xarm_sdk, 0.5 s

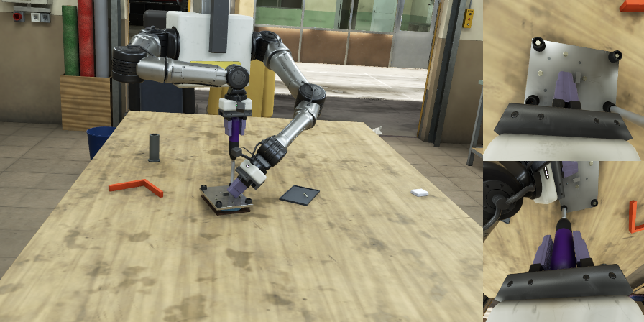R 481 -71 220, 5 1 -100, -4 -100 -1, 32. L 574 -101 51, -3 -69 -72, -100 4 0, 0. Base. Camera 1943 -690 633, -87 39 -31, 39 92 6
right.set_servo_cartesian([481.4, -70.6, 220.1, -179.2, -2.9, -2.5])
right.set_gripper_position(293)
left.set_servo_cartesian([573.6, -100.7, 50.5, 179.8, -44.0, -91.9])
left.set_gripper_position(0)
base.move(0.0, 0.0, 0.0)

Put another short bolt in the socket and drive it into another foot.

right.set_servo_cartesian([478.3, -71.1, 220.5, -179.4, -1.6, -2.5])
right.set_gripper_position(0)
left.set_servo_cartesian([571.9, -100.5, 48.5, 179.7, -44.0, -91.9])
base.move(-0.1, -0.1, 0.0)
